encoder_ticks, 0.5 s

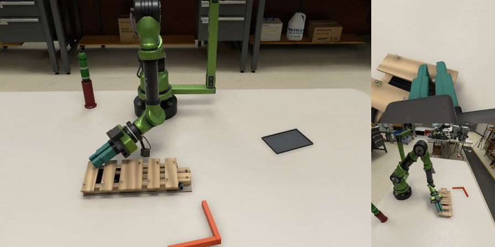R joints -2 36 1 135 -134 73 151, 377 -160 57, 45 -79 -42, -87 -50 0, 11. Camera 1177 86 723, -83 2 -56, 3 100 0
2031,2456,2058,3589,524,2878,3761,11

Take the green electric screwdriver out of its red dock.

2047,2395,2071,3601,567,2829,3722,14
